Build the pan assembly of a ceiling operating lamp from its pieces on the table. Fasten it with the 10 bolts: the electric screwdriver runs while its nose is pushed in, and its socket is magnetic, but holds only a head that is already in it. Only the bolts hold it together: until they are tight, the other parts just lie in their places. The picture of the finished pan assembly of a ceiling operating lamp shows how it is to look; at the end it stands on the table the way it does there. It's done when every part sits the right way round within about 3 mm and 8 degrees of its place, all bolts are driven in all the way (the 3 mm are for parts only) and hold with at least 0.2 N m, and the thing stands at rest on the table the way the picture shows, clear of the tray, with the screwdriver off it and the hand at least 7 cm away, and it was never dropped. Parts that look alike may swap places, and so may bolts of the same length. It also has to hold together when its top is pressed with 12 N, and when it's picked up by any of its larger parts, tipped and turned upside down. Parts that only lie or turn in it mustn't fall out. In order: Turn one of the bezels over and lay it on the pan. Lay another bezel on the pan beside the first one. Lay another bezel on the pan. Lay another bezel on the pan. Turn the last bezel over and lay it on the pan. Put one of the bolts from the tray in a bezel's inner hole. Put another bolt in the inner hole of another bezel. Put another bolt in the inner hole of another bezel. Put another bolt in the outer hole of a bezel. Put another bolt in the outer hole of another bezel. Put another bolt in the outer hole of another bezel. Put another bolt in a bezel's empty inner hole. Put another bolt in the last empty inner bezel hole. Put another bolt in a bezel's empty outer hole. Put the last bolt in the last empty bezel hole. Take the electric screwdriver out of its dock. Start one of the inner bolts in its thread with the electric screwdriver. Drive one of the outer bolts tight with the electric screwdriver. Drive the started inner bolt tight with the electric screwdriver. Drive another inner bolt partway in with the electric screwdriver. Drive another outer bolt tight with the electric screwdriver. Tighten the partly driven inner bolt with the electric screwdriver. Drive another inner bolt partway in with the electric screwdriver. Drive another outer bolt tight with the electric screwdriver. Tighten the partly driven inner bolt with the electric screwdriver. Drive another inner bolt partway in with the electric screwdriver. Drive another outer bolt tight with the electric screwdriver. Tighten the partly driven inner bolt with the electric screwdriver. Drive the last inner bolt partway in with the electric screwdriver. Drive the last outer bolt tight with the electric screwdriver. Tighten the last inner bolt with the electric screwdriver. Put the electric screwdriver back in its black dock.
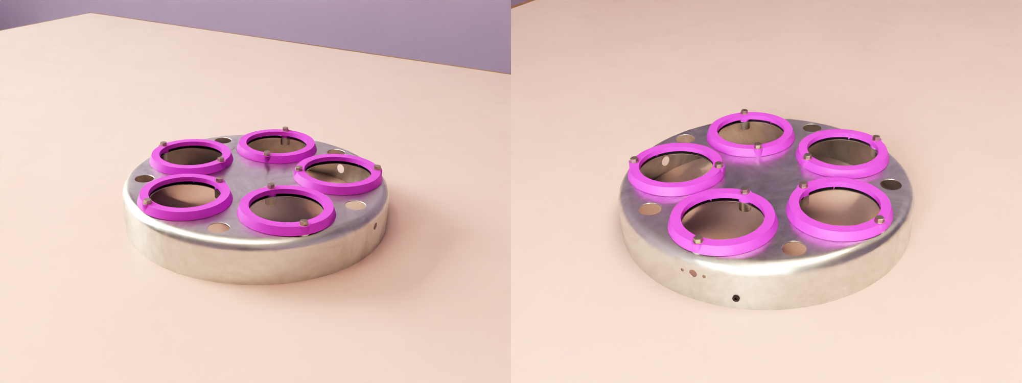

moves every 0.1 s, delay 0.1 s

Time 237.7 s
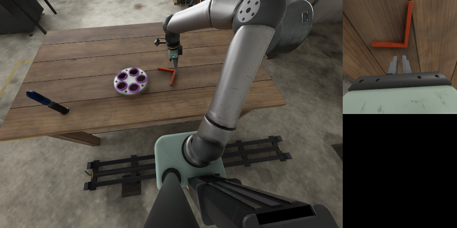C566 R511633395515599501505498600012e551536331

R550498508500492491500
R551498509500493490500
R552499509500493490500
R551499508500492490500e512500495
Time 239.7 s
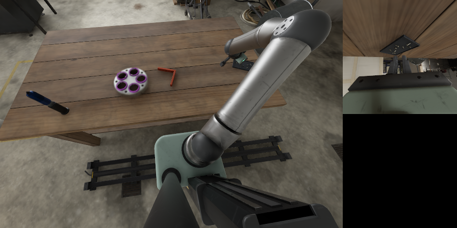C566 R625640415567564537449503586012e580545326

R523516506503497497500
R514518505
R507514504e509513505
R503508501
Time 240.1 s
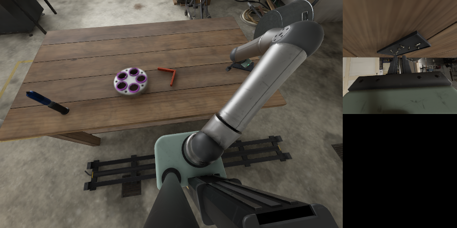C566 R634647417568561542446502584012e583550328

R501504500
hold
R500500500
hold
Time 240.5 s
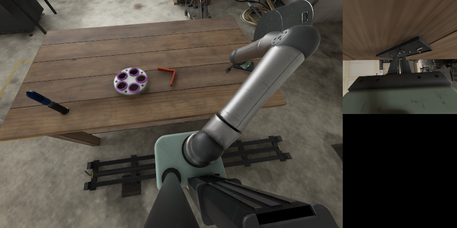C566 R635649417568561542446502584012e585553329

hold
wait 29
R500501500
R501503500
R502505500
